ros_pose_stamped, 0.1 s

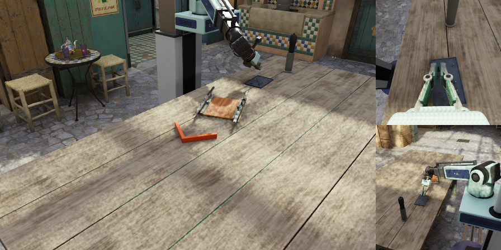R 499 -100 78, -1 77 -63, 100 1 -1, 7. Base. Camera 1290 -1474 610, -60 63 -50, 73 68 0
pose: {position: {x: 0.4989, y: -0.0997, z: 0.0784}, orientation: {x: -0.637, y: -0.641, z: -0.299, w: 0.305}}
gripper: {position: 0.0067}
base: {forward: 0.0000, left: 0.0000, turn_left: 0.000}

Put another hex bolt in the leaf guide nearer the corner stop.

pose: {position: {x: 0.5084, y: -0.1566, z: 0.0874}, orientation: {x: -0.702, y: -0.615, z: -0.270, w: 0.237}}
gripper: {position: 0.0054}
